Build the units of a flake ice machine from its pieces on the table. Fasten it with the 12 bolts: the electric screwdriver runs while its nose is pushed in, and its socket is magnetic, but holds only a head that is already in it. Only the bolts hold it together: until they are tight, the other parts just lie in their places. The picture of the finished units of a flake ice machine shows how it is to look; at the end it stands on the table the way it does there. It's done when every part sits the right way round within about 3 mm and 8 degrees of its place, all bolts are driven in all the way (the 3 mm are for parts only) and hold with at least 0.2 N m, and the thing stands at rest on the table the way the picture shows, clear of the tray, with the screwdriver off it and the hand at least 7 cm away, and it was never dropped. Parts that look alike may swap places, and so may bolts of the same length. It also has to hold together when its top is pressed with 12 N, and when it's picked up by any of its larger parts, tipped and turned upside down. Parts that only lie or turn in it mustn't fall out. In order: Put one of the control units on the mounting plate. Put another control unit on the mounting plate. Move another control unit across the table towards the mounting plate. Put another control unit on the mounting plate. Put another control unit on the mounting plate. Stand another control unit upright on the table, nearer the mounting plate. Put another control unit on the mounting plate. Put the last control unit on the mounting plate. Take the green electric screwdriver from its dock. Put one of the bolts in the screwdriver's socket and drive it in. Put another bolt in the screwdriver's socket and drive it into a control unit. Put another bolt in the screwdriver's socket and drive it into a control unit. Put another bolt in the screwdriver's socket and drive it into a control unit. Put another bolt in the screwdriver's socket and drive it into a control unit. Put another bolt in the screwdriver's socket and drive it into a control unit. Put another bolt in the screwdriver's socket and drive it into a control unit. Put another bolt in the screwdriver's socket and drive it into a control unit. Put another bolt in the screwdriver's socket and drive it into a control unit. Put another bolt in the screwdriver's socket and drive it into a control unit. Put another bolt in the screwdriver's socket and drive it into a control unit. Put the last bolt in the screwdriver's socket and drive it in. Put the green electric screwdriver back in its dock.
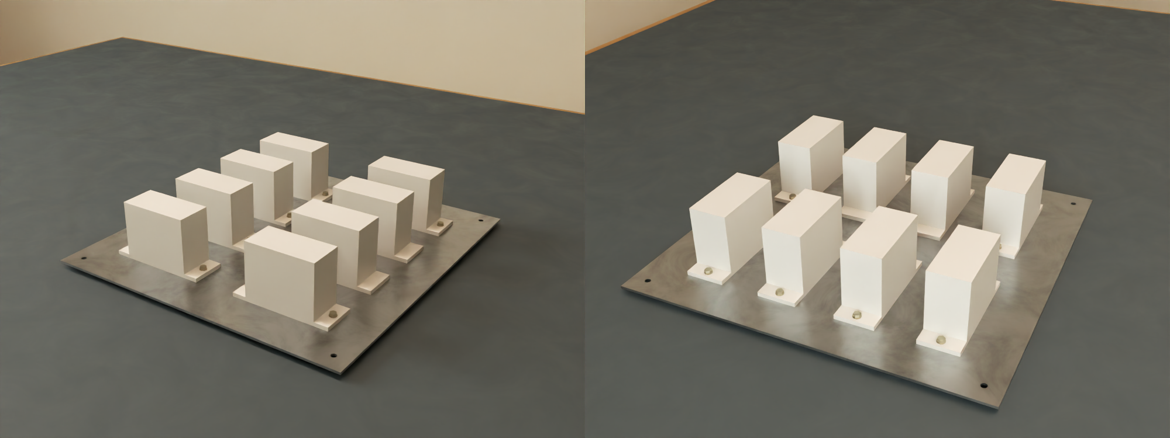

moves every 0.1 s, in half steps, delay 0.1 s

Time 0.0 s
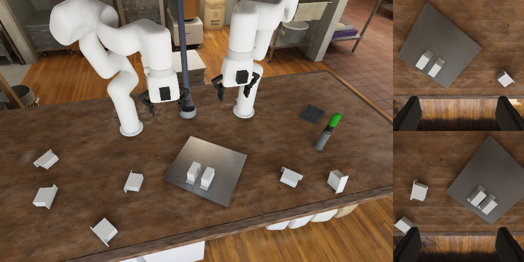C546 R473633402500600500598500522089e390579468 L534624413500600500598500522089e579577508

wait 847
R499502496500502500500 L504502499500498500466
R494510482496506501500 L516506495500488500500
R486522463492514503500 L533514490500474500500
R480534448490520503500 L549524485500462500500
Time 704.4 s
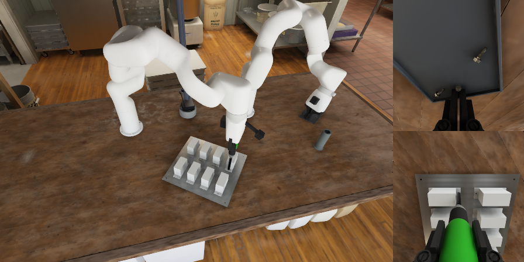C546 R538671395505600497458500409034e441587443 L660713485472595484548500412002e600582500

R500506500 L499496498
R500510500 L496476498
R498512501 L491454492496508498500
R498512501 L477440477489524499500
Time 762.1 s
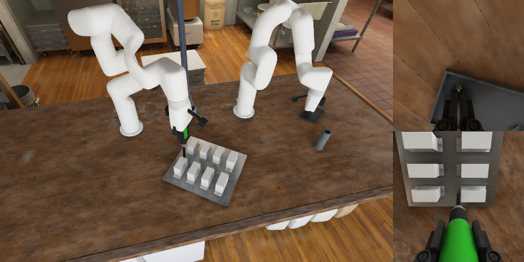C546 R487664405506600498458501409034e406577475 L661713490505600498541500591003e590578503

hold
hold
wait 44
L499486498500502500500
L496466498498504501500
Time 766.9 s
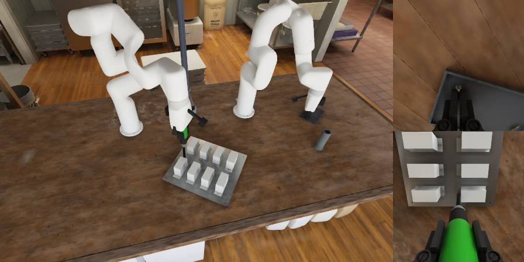C546 R487664405506600498458501409034e406577475 L661713490505600498541500591002e590578503

L487458487496522501500
L469464473492546503500
L457478460491564507500
L453486456489572509500e464498483
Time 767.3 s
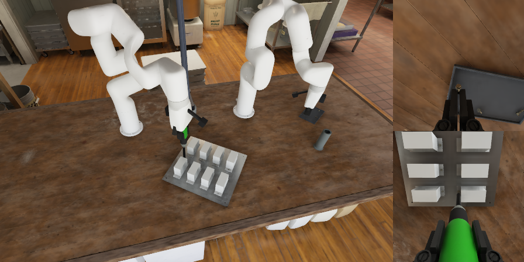C546 R487664405506600498458501409034e406577475 L657706487503600495556503583002e579577498

L449494454489574509500
L452498454489572506500
L453498456485572504500
L453498458482572503500
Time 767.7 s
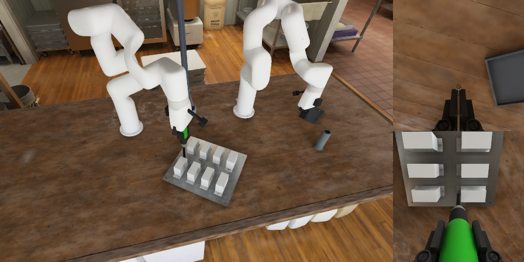C546 R487664405506600498458501409034e406577475 L647704477493599488591512540002e572576496

L451498457481572505500
L450498455481570505500
L450496455478570504500
L453496458476568501500
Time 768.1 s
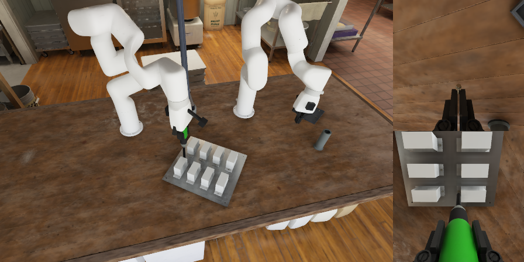C546 R487664405506600498458501409034e406577475 L636704467482597481598516486002e569576496

L453498456474570500500
L454500454473568501500
L452500454470568500500
L453496456470566500500
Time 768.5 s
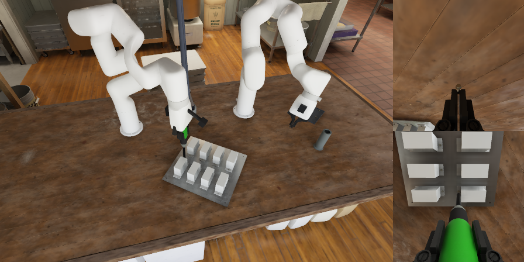C546 R487664405506600498458501409034e406577475 L626703457470592476577509436002e570576497

L452498454466568499500
L453498456463566498500
L451500457460566498500
L453496456460564498500
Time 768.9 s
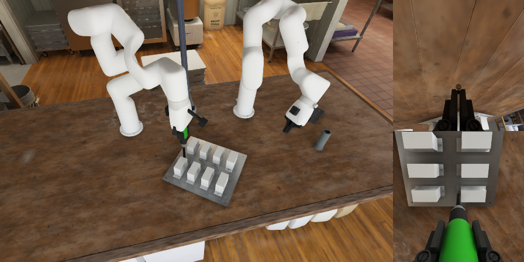C546 R487664405506600498458501409034e406577475 L615703447457586473535488407002e572576497

L451496457460564498500
L455496459461562495500
L455496459458558495500
L457496460456554496500
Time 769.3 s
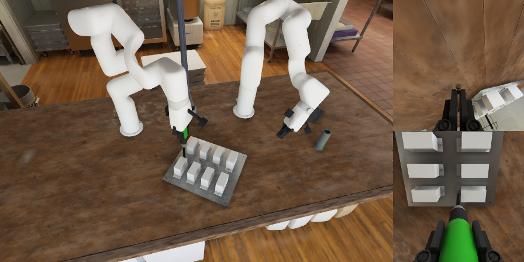C546 R487664405506600498458501409034e406577475 L605702438446579472489460409002e577577495

L458496462456550499500
L459496461458548502500
L463496465463542498500
L467498470468536495500
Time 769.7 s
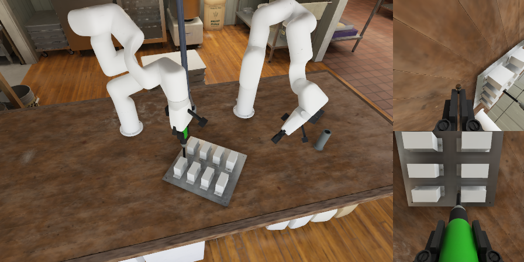C546 R487664405506600498458501409034e406577475 L596701429436571470457435437002e583578493

L472498474468532492500
L472500476468530492500
L474498477469526496500
L473498475470526500500e528506494
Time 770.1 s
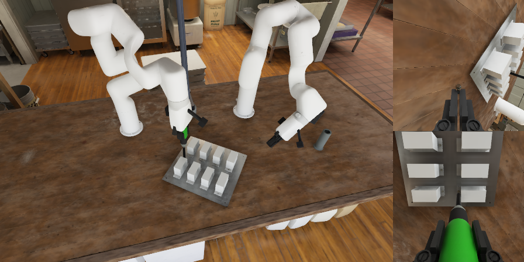C546 R487664405506600498458501409034e406577475 L589701423432567471441426468002e585578491

L475498474471526502500
L474498477471526505500
L474498477471526505500
L470498475471524502500
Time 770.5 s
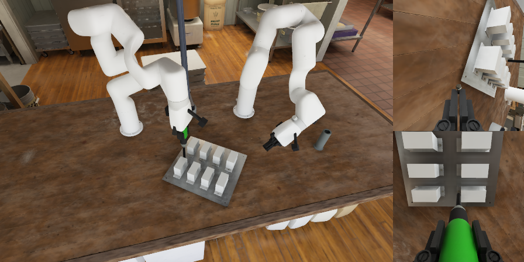C546 R487664405506600498458501409034e406577475 L583701417425560471438421498002e591580489

L468498472469524496500
R500496500 L469498473468522492500
R501480502 L468498472464524493500
R503458500 L468498472461524495500
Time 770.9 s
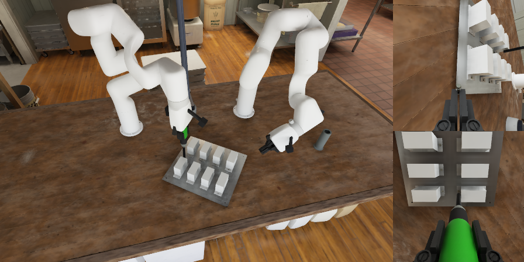C546 R487664405506600498458501409034e406577475 L577700412421555472439426527002e596582486

R512434499500502500500 L471498472460524501500
R519420498501504502500 L466496473459528506500e553528484
R545426490500512500500 L464496470455528507500
R577450481500524500500 L463496463447528503500
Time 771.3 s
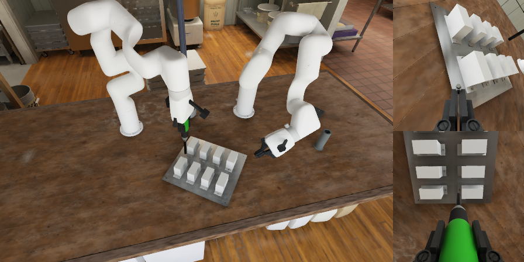C546 R489652405506600497457500410034e405577476 L569700405415546473448439560002e603586483

R594474478501530502500 L459496461444526500500
R602476474500532500500 L458496459442526500500
R600482476499532498500 L462496464444522500500
R606488476499534498500 L465498469451520502500
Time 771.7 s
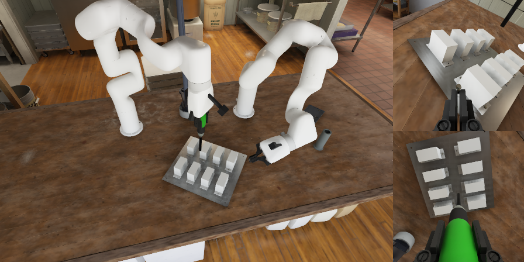C546 R508643400505600496439500421034e417576464 L561699397410534475464470588002e613594478

R607486478499532498500 L472498476464516503500
R604482475499532498500 L479498483472514504500
R599482474497532500500 L488498491484508502500
R597484475497530500500 L498500497
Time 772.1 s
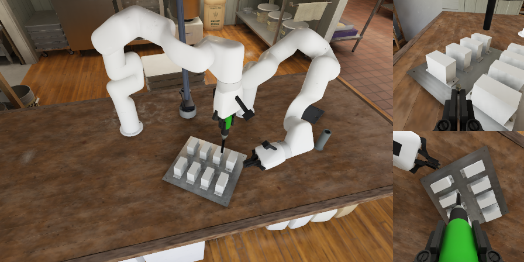C546 R531641395504600495421500439034e434582448 L554698391406525478477498597002e619602473

R587494481499526498500 L500498497498500501500
R568508483499522498500 L500500500
R545522490499514498500
R517530499
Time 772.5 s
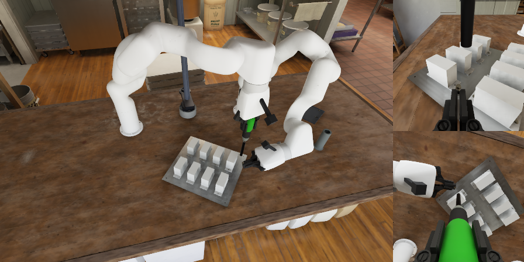C546 R549640390502600494410499456034e452595439 L554698391405524479478500598002e620603473

R504518499
R499506498
hold
R500496500
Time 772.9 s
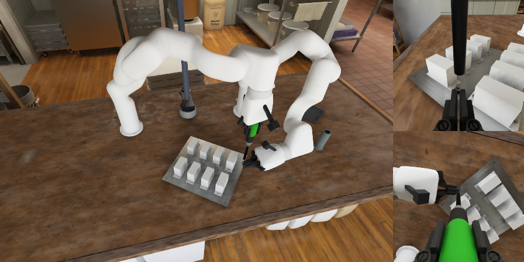C546 R551645390503600493409499458034e453596439 L554698391405524479478500598002e620603473

hold
hold
R500498500500502500500
hold
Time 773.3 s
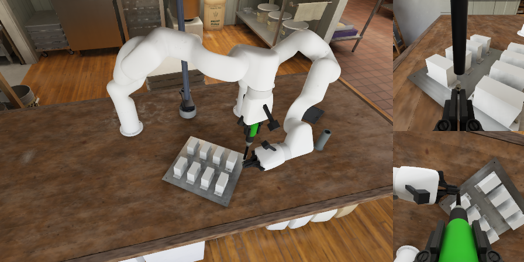C546 R551645390503600493409500458034e453596439 L554698391405524479478500598002e620603473

R500498500500500500500
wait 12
R500496500500498500500
R500492500500492500500
R500488500500486500500
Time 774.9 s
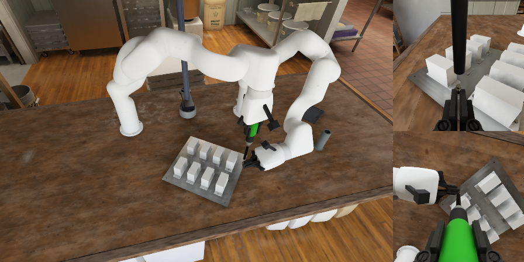C546 R551645390503600493409500458034e453596439 L554698391405524479478500598002e620603473

R499492498500478500500
R499498498500472500500
R499502498500468500500
R500500500500468500500
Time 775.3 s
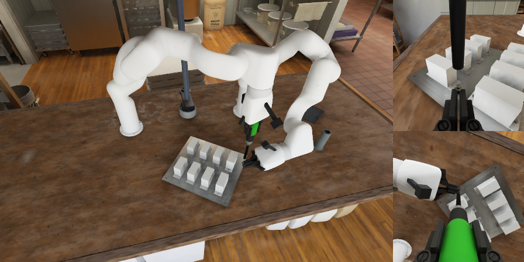C546 R551644390504600494417500444034e453596438 L554698391405524479478500598002e620603473

R500498500500474500500
R500500500500478500500
R499500498500482500500
R500500500500486500500
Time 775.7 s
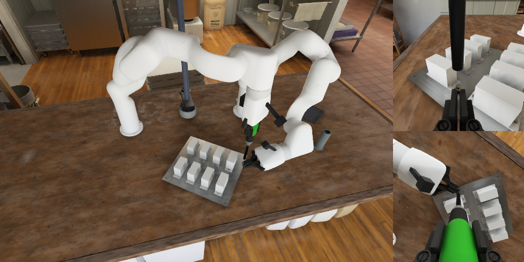C546 R551644390505600494430499428034e452596437 L554698391405524479478500598002e620603473

R500498500
hold
hold
hold
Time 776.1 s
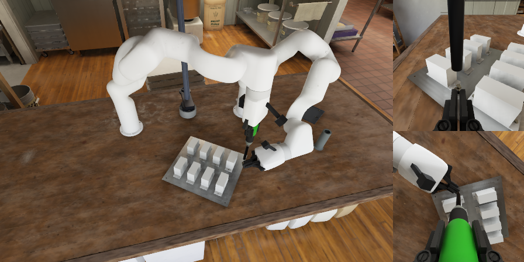C546 R551645390505600495435499424034e452596437 L554698391405524479478500598002e620603473

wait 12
R501506502
R501514504500498500500
R501520504
R498518501
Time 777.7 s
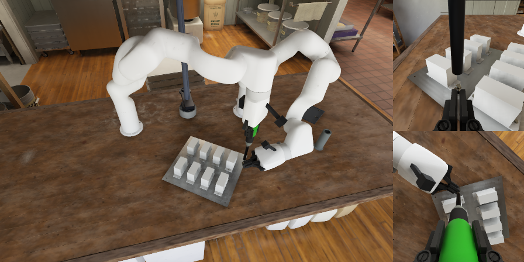C546 R551646390505600495435499424034e451595437 L554698391405524479478500598002e620603473

R497516500
R499514498 L500498500
R500510500
R500506500
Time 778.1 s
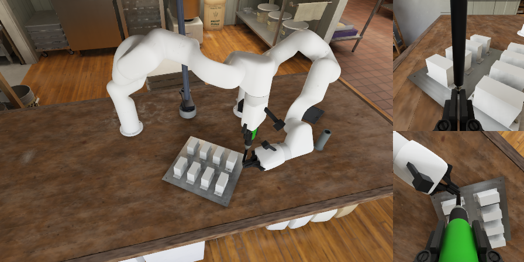C546 R551650390505600495436499423034e450595437 L554698391405524479478500598002e620603473

R500504497
hold
R502502499
R502500503
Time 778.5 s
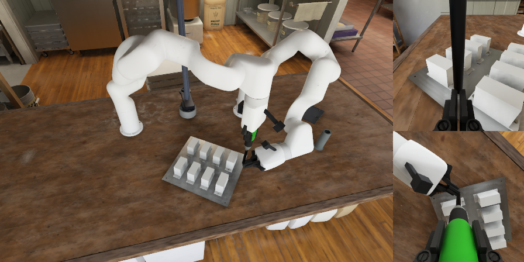C546 R551651390505600495436500423034e450595437 L554698391405524479478500598002e620603473

R501500504
R496500505
R496500501
R498502497
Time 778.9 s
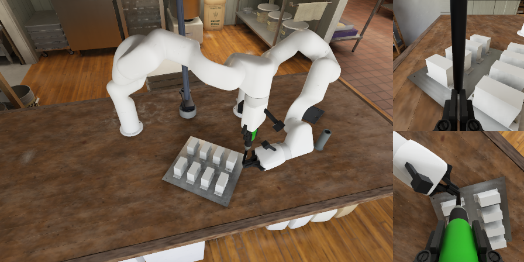C546 R551651391505600494436499424034e450594438 L554698391405524479478500598002e620603473

R500502497503490500500
R501502502500482500500
R501502502500498500500
R501502502500522500500
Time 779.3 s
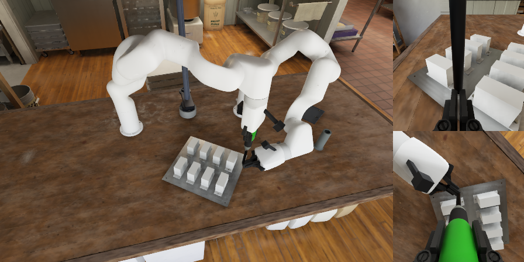C546 R551652390506600495441500419034e450594437 L554698391405524479478500598002e620603473

R500502500500524500500
L500498500
hold
hold
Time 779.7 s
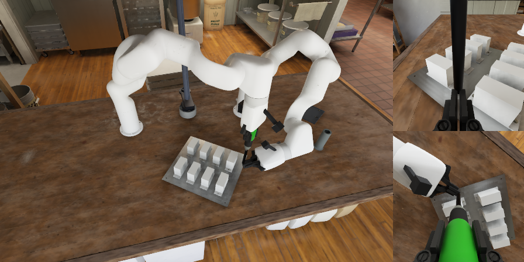C546 R551652391505600494432499427034e450594438 L554698391405524479478500598002e620603473

hold
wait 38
L500500500500500500514
L500500500500500500503
L506498501
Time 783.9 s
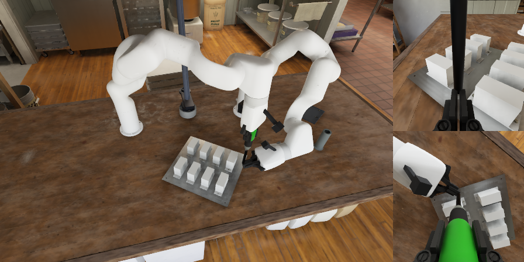C546 R551652390505600494432499427034e450594438 L554698391405525479478500598002e620603473

L523498507
R500492497 L545502516500498500500
R500480500 L563502529502490499500
R494466499 L573500545500484497500
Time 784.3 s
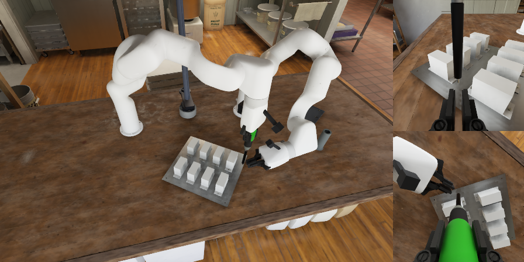C546 R551652390505600494432499427034e450595438 L560698393406525477477500597008e620602475

R480460500500498500500 L580500557502478496500
R459462496500494500500 L580500564504474495500
R438474492500492500500 L580500567504472495500
R424486493502490499500 L578498568502472496500
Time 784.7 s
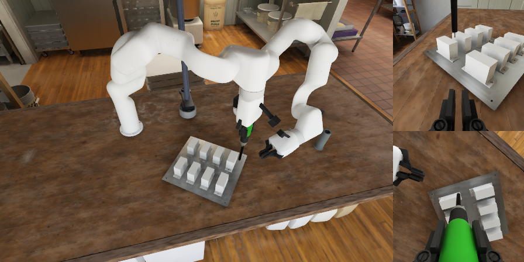C546 R544644390505600494434499425034e447591439 L578698406412529461460500591008e617594487

R416498497502490499500 L578498568504472495500
R415496495500490500500 L580498567504472492500
R418496495501490502500 L581500566507472489500
R417496494501490502500 L584500569511472489500
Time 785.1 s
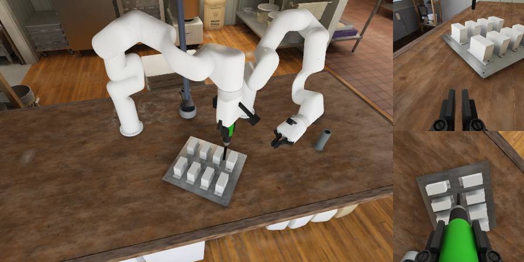C546 R527644389506600495440500420034e433582446 L595698421425535444441500580008e608586497

R417496494500490500500 L581500569511472489500
R421496496500490500500 L578502568513474487500
R417498494500490503500 L581502569515472486500
R414500491501490502500 L581500566516472488500
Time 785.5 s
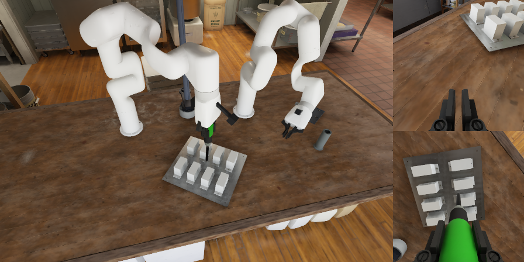C546 R509643387507600496446500416034e422578456 L613698436442547434425500566008e596580500

R418500493500490500500 L578502568517472487500
R421498493500490500500 L578502568520472487500
R419500494500490500500 L578500571525472486500
R422508494500490500500 L578498568527472486500
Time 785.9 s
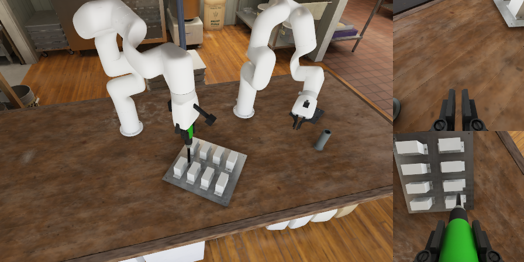C546 R491644386507600496453500412034e415576465 L630698451462561430412500548008e588578501

R434530496501492502500 L581498572530470487500
R457550500501494502500 L577498570531472488500
R478560502 L580498567533474490500
R492556499 L584498569534472491500
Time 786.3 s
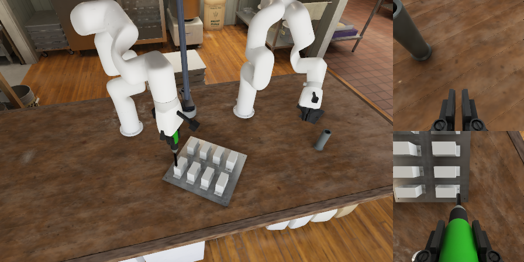C546 R479652385507600497458500409034e411576471 L647698467482578440404500528008e581577501

R498552501 L581500572537472492500
R500544500 L580500574541472494500
R500532500 L578500571543472497500
R498524501 L578500571546472497500
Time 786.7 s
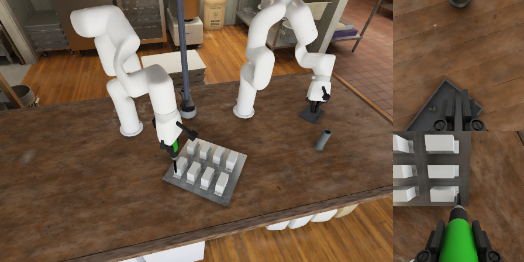C546 R478663385507600497458500409034e411576470 L664698483496592461400499507008e582577501

L577498570544472498500
R500502500 L572498563541474501500
L563502555536478505500e550514525
L553506545531482504500
